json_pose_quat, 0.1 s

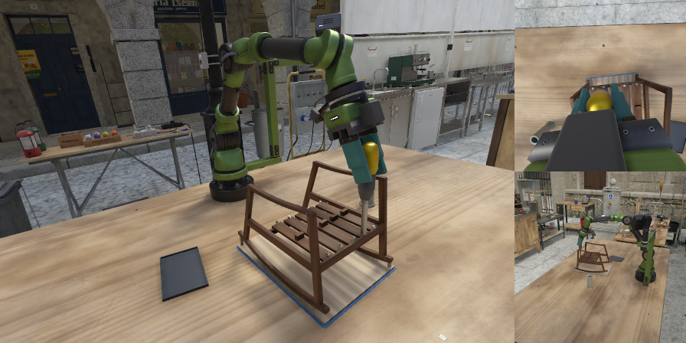R 576 48 237, 37 7 -93, 18 -98 0, 39. Camera 871 -317 416, -84 41 -35, 47 88 -9
{"arm": {"position": [0.576, 0.048, 0.237], "rotation": [0.018, -0.978, -0.087, -0.188], "gripper": 0.039}}

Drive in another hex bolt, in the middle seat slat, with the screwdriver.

{"arm": {"position": [0.576, 0.049, 0.230], "rotation": [0.020, -0.979, -0.087, -0.186], "gripper": 0.029}}
